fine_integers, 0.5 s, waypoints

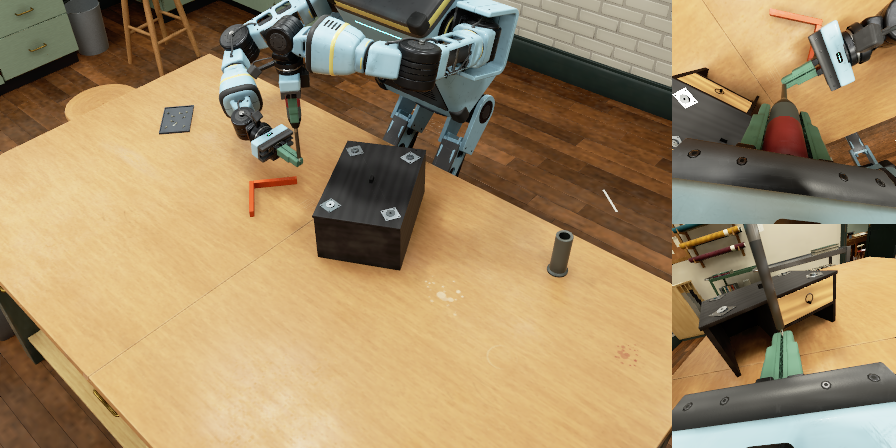R 523 27 119, 0 99 -13, 100 0 0, 1. L 522 38 270, 0 1 -100, -69 -73 0, 36. Base. Camera 1449 1183 1210, -50 -55 -67, -70 71 -6
52307,2731,11879,-13048,-13020,-11456,142,52175,3808,27029,-29144,11591,24,3593,0,0,0

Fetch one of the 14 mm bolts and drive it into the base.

52318,2731,11929,-13047,-13000,-11477,0,52079,3664,27193,-31358,835,-18,90,-24,47,1
